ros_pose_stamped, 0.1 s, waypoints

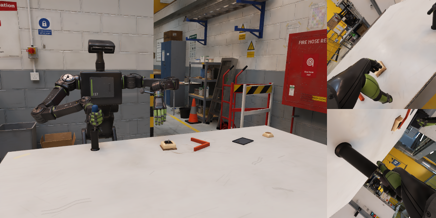R 587 -116 153, 86 -46 -21, 42 89 -19, 0, tips 68 95 79, 21 33 77, 5 27 66, -11 24 61, -28 39 74. L 500 271 122, 0 1 -100, -96 26 0, 85, tips 15 3 125, 21 -97 125, 4 -97 125, -12 -98 122, -28 -97 106. Base. Camera 1825 -184 468, -92 34 -19, 35 94 1
right_pose: {position: {x: 0.5871, y: -0.1156, z: 0.1527}, orientation: {x: 0.112, y: 0.771, z: -0.210, w: 0.591}}
right_gripper: {position: 0.0000}
right_thumb: {thumb_x: 0.0675, thumb_y: 0.0950, thumb_z: 0.0790}
right_index: {index_x: 0.0208, index_y: 0.0325, index_z: 0.0774}
right_middle: {middle_x: 0.0053, middle_y: 0.0267, middle_z: 0.0662}
right_ring: {ring_x: -0.0107, ring_y: 0.0243, ring_z: 0.0614}
right_little: {little_x: -0.0275, little_y: 0.0393, little_z: 0.0735}
left_pose: {position: {x: 0.4999, y: 0.2713, z: 0.1221}, orientation: {x: -0.607, y: 0.795, z: 0.003, w: 0.001}}
left_gripper: {position: 0.0853}
left_thumb: {thumb_x: 0.0145, thumb_y: 0.0031, thumb_z: 0.1246}
left_index: {index_x: 0.0211, index_y: -0.0971, index_z: 0.1252}
left_middle: {middle_x: 0.0040, middle_y: -0.0973, middle_z: 0.1251}
left_ring: {ring_x: -0.0121, ring_y: -0.0978, ring_z: 0.1217}
left_little: {little_x: -0.0276, little_y: -0.0966, little_z: 0.1063}
base: {forward: 0.0000, left: 0.0000, turn_left: 0.000}

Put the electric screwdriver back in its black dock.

right_pose: {position: {x: 0.5874, y: -0.1168, z: 0.1530}, orientation: {x: 0.113, y: 0.774, z: -0.208, w: 0.588}}
right_thumb: {thumb_x: 0.0647, thumb_y: 0.0960, thumb_z: 0.0800}
right_index: {index_x: 0.0208, index_y: 0.0318, index_z: 0.0717}
right_middle: {middle_x: 0.0053, middle_y: 0.0287, middle_z: 0.0616}
right_ring: {ring_x: -0.0106, ring_y: 0.0266, ring_z: 0.0560}
right_little: {little_x: -0.0274, little_y: 0.0390, little_z: 0.0704}
left_pose: {position: {x: 0.5006, y: 0.2711, z: 0.1226}, orientation: {x: -0.606, y: 0.796, z: 0.000, w: 0.002}}
left_gripper: {position: 0.0856}
left_thumb: {thumb_x: 0.0146, thumb_y: 0.0033, thumb_z: 0.1246}
left_index: {index_x: 0.0210, index_y: -0.0973, index_z: 0.1252}
left_middle: {middle_x: 0.0041, middle_y: -0.0974, middle_z: 0.1251}
left_ring: {ring_x: -0.0121, ring_y: -0.0980, ring_z: 0.1217}
left_little: {little_x: -0.0276, little_y: -0.0984, little_z: 0.1058}
base: {forward: -0.0003, left: -0.0007, turn_left: -0.001}
